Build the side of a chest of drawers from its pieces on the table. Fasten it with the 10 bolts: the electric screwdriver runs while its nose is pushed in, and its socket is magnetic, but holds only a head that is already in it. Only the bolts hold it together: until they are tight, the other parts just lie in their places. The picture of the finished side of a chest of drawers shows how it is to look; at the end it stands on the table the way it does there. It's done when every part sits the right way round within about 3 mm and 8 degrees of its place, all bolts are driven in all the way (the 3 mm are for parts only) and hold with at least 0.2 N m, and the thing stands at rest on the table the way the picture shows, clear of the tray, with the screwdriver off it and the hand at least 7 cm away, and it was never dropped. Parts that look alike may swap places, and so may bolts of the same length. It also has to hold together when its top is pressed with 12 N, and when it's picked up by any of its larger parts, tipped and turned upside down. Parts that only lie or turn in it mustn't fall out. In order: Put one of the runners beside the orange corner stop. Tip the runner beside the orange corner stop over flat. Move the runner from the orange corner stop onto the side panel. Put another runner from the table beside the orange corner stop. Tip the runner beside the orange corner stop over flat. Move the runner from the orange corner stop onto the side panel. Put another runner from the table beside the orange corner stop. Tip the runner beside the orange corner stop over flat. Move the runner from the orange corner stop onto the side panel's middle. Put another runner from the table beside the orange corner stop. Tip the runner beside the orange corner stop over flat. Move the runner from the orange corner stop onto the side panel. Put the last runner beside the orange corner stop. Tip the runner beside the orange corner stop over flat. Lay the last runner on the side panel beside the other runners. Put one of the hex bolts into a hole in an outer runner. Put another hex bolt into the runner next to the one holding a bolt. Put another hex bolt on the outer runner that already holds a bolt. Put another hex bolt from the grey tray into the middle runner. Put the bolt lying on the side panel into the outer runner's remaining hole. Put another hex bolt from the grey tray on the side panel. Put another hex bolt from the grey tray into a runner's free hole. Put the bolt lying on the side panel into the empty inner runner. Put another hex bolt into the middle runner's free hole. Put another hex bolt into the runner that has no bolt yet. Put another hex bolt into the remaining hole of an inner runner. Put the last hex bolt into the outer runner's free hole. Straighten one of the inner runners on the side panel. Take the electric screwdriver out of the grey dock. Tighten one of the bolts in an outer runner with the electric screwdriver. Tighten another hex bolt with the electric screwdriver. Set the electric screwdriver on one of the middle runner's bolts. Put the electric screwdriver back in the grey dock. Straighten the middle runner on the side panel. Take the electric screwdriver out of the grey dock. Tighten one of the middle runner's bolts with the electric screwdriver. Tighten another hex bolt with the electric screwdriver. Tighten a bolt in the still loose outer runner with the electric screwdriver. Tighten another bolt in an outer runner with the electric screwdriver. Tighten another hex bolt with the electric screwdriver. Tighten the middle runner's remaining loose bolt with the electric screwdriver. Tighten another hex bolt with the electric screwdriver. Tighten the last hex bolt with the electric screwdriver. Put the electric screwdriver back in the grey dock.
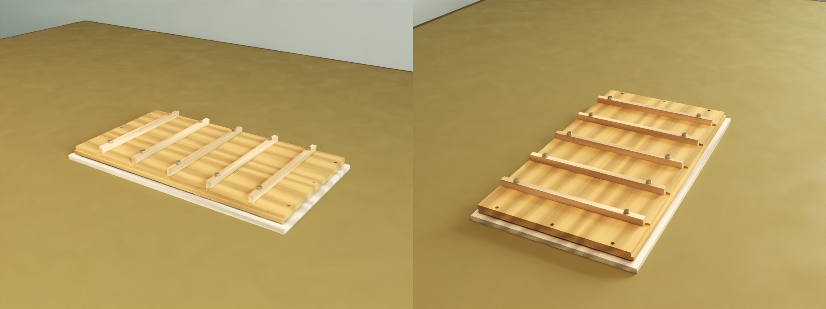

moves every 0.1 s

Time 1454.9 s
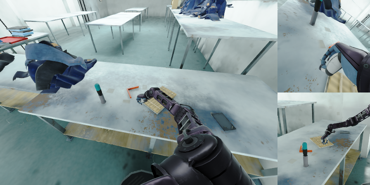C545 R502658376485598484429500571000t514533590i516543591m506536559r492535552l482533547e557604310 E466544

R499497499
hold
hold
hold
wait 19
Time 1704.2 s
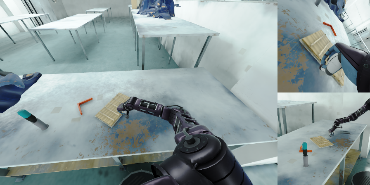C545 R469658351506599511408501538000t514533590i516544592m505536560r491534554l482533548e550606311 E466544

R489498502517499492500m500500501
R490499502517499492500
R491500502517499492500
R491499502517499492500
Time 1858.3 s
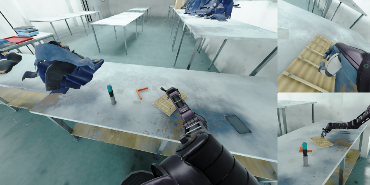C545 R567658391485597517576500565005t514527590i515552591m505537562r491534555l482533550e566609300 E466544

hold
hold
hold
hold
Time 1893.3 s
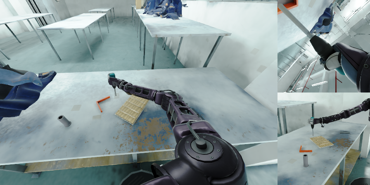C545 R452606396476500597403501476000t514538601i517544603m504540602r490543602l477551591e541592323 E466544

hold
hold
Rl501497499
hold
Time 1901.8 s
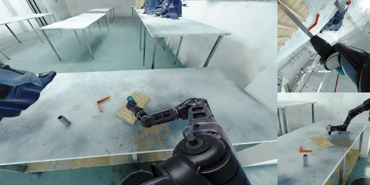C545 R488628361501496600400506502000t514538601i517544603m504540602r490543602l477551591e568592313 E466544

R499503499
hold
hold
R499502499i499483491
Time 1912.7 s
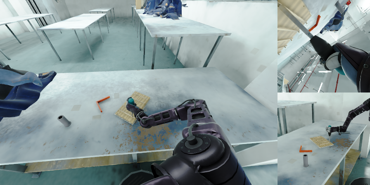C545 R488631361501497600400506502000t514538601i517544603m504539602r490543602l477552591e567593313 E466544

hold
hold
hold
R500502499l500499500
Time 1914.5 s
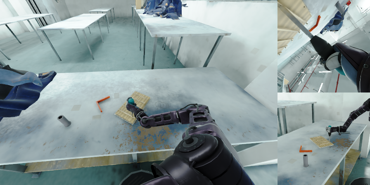C545 R488631361501497600400506501000t514538601i517544603m504539602r490543602l477552591e569597309 E466544

R499499501500500500500
R499500505496501500500
R499501509493501500500
R500502511492500500500
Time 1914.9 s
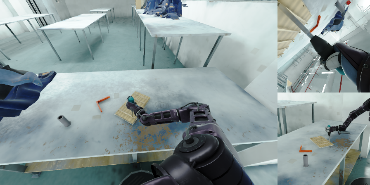C545 R488631363502503600400506502000t514538601i517544603m504539602r490543602l477552591e569596310 E466544

R501503511491500500500
R501504511490500500500
R500505511490500500500
R499505511490500500500
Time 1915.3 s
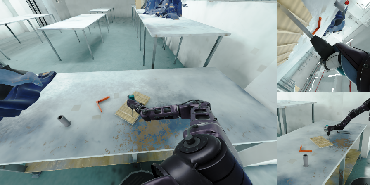C545 R488633368502518598400506500000t514538601i517544603m504539602r490543602l477552591e569593312 E466544

R499506511490500500500
R499506512490500500500
R499506511490500500500
R499505509491500500500
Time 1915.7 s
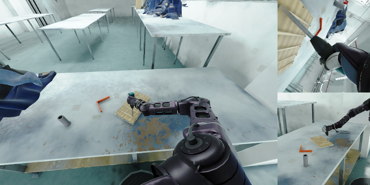C545 R488636373502532595400506500000t514538601i517544603m504539602r490543602l477552591e568591314 E466544

R499503507493500500500
R499499503496500500500
R499495500
hold
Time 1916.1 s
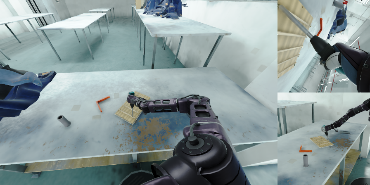C545 R488637375502537593400506499000t515538601i517544603m504539602r490543602l477552591e568589315 E466544

hold
hold
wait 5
R499497498
R499493498
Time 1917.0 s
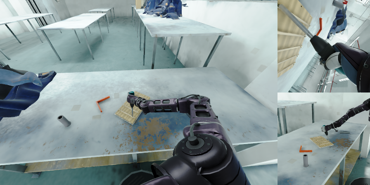C545 R488636375502537593400506499000t515538601i517544603m504539602r490543602l477552591e568589315 E466544

R500489498500500500500t503517492
R503486497504500500500
R506486496509500500500
R508488496514500500500
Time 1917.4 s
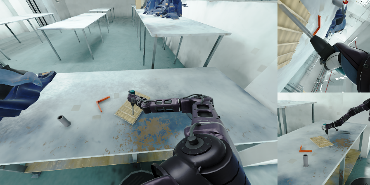C545 R489631374502531595400506500000t514538601i517544603m504539602r490543602l477552591e570588314 E466544

R509489496516500500500
R509490495517500499500e506503494
R508490495517500499500
R507491496515500500500
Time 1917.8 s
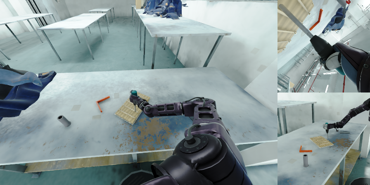C545 R493626373501504600400507501000t514538601i517544603m504539602r490543602l477552591e572589311 E466544

R506492497512500500500
R504495498507500500500
R501497499
hold
hold
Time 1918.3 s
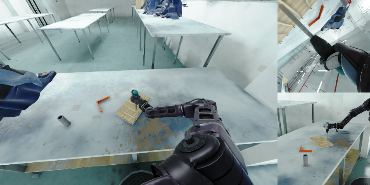C545 R495624372502495600400506502000t514538601i517544603m504539602r490543602l477552591e573590310 E466544

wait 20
Rt503517492
hold
hold
hold
hold
hold
hold
Rl500499500
hold
hold
Rl500498500
hold
Rt502517492
hold
Rl500498499
hold
hold
hold
hold
hold
hold
hold
hold
hold
hold
hold
Rl500500501
hold
Rl500499500
hold
hold
hold
hold
hold
hold
hold
hold
hold
hold
hold
hold
hold
hold
hold
hold
hold
hold
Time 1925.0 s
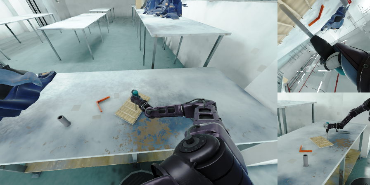C545 R495624372502495600400506502000t514538601i517544603m504539602r490543602l477550591e573590310 E466544

R500501499
R501504500498500499500
R500506499
R500506499
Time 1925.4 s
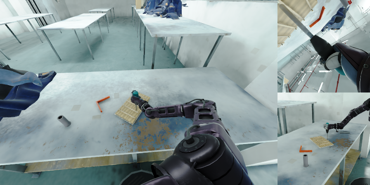C545 R495626373501497600400507502000t514538601i517544603m504539602r490543602l477550591e573591310 E466544

R499504499499500499500
R499501499
hold
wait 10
R500500499
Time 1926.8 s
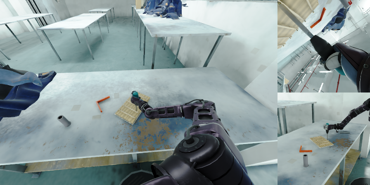C545 R495627373501497600400508502000t514538601i517544603m504539602r490543602l477550591e573591310 E466544

R500501499
R499502499
R499503499
R500503499
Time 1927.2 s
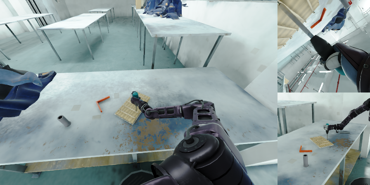C545 R495628373501497600400508502000t514538601i517544603m504539602r490543602l477550591e572592310 E466544

R500504498
hold
R499502499
hold
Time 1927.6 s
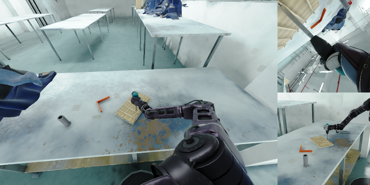C545 R495629373502497600400508502000t514538601i517544603m504539602r490543602l477550591e572592310 E466544

R499502500
Rl501499500
hold
hold
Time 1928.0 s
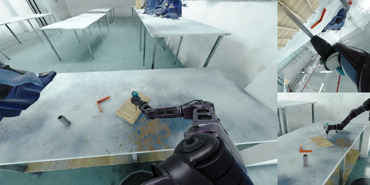C545 R495629373502498600400508502000t514538601i517544603m504539602r490543602l477550591e572592310 E466544

R499502499
hold
R499503499
R499502499
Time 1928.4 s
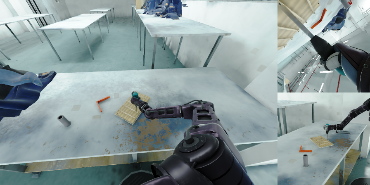C545 R495629373502498600400508502000t514538601i517544603m504539602r490543602l477550591e572593310 E466544

hold
Rl500499500
R499502499
hold
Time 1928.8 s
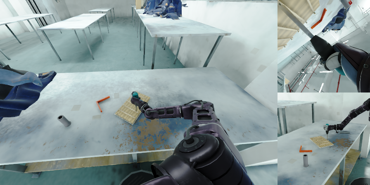C545 R495629373502498600400508502000t514538601i517544603m504539602r490543602l477551591e572593310 E466544

hold
hold
R499502499
hold
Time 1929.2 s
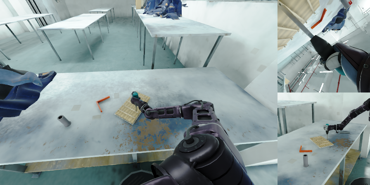C545 R495630373502498600400508502000t514538601i517544603m504539602r490543602l477551591e572593310 E466544

hold
R499502498
hold
hold
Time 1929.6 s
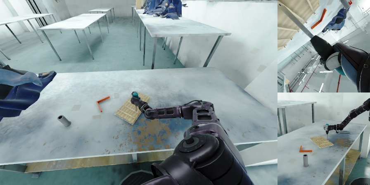C545 R495630373502498600400508502000t514538601i517544603m504539602r490543602l477551591e572593310 E466544

R499503499
hold
R499502499
hold
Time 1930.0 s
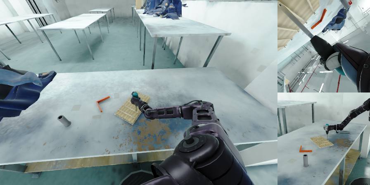C545 R495630373502498600400508502000t514538601i517544603m504539602r490543602l477551591e572593310 E466544

hold
hold
R499503499l501498500
hold
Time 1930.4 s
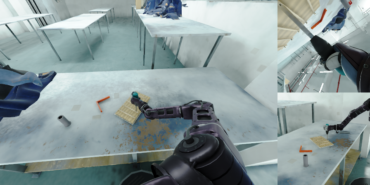C545 R495630373502498600400508502000t514538601i517544603m504539602r490543602l477551592e571593310 E466544

R499502498
hold
R500502499l501498499
hold
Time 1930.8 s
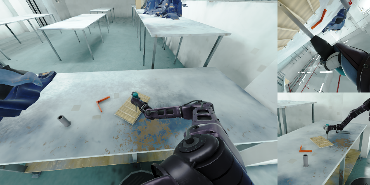C545 R495630373501498600400508502000t514538601i517544603m504539602r490543602l477550591e572593310 E466544

Rt503518492
R499503499
Rl500500501
R499502499
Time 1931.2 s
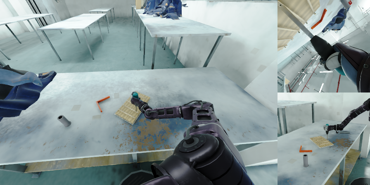C545 R495630373502498600400508502000t514538601i517544603m504539602r490543602l477551592e571593310 E466544

Rt504518491l500499500
Rl501497499
hold
R499502498t503518492
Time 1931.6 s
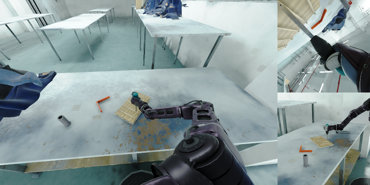C545 R495630373501498600400508502000t514538601i517544603m504539602r490543602l477550591e571593310 E466544

Rl501499500
hold
R499503499
hold
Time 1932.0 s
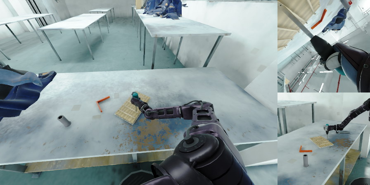C545 R495630373502498600400508502000t514538601i517544603m504539602r490543602l477550591e571593310 E466544

R499502499t504518491
hold
hold
Rl500499500
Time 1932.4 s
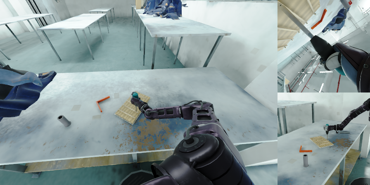C545 R495630373501498600400508502000t514538601i517544603m504539602r490543602l477550591e571593310 E466544

hold
hold
Rl501498499
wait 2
Rl500500501
R499503499
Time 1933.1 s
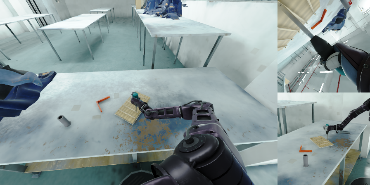C545 R495630373502498600400508502000t514538601i517544603m504539602r490543602l477550591e571593310 E466544

Rl500499500
Rl501497499
hold
Rt503518492
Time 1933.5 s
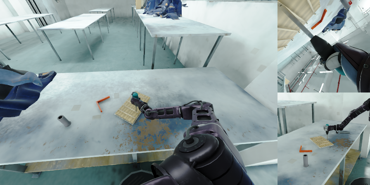C545 R494631373501498600400508502000t514538601i517544603m504539602r490543602l477550591e571593310 E466544

Rl500499500
hold
hold
Rl501499500
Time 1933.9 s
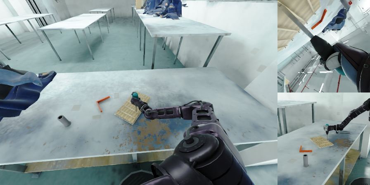C545 R494631373501498600400508502000t514538601i517544603m504539602r490543602l476550591e571593310 E466544

hold
hold
R500503499
hold
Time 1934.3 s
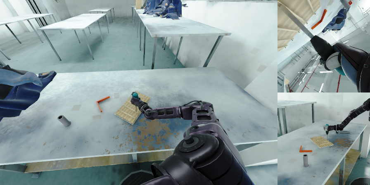C545 R495631373501498600400508502000t514538601i517544603m504539602r490543602l477550591e571593310 E466544

R499502498
Rt504518491
hold
hold
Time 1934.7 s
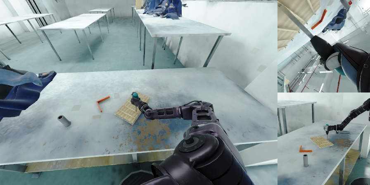C545 R495631373501498600400508502000t514538601i517544603m504539602r490543602l477550591e571593310 E466544

hold
hold
hold
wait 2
R499503499
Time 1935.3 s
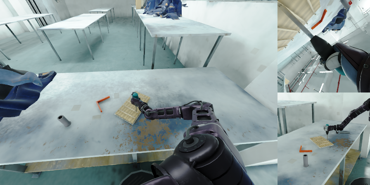C545 R495631373501498600400508502000t514538601i517544603m504539602r490543602l477550591e571593310 E466544

hold
hold
R500502499
hold
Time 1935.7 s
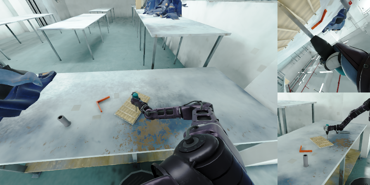C545 R495631373501498600400508502000t514538601i517544603m504539602r490543602l477550591e571594310 E466544

hold
hold
R499503499
hold
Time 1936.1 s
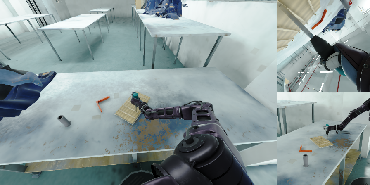C545 R495631373501498600400508502000t514538601i517544603m504539602r490543602l477550591e571594310 E466544

hold
hold
hold
hold
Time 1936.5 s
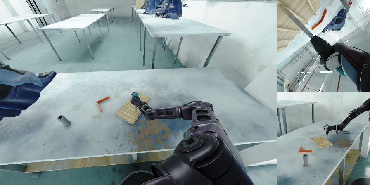C545 R495631373501498600400508502000t514538601i517544603m504539602r490543602l477550591e571594310 E466544

hold
hold
hold
hold
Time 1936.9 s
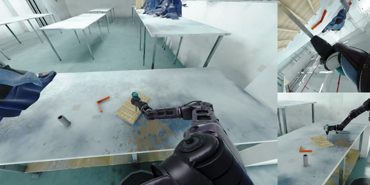C545 R495631373501498600400508501000t514538601i517544603m504539602r490543602l477550591e571594310 E466544

hold
hold
hold
R499503499
hold
hold
R499502498
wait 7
R499501499
